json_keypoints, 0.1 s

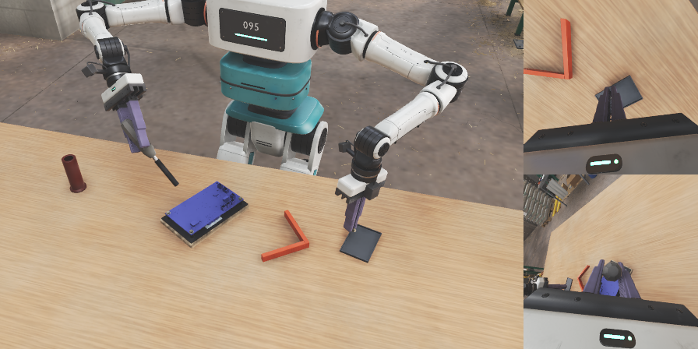R 549 -122 235, 48 57 -67, 0 -77 -64, 30. L 411 410 51, 6 -4 -100, -88 47 -7, 4. Base. Camera 1254 525 893, -71 -31 -64, -41 91 1
{"right": {"points": [492.0, -189.7, 315.8, 549.0, -102.6, 251.0, 549.0, -141.2, 218.6]}, "left": {"points": [404.4, 415.2, 170.4, 400.8, 415.7, 49.8, 421.5, 404.5, 51.5]}, "base": [0.0, 0.0, 0.000]}

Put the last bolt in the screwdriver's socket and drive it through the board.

{"right": {"points": [491.7, -190.0, 316.4, 548.8, -114.2, 242.2, 548.8, -129.8, 229.0]}, "left": {"points": [411.4, 373.0, 176.6, 418.7, 367.7, 56.5, 432.7, 353.7, 59.6]}}
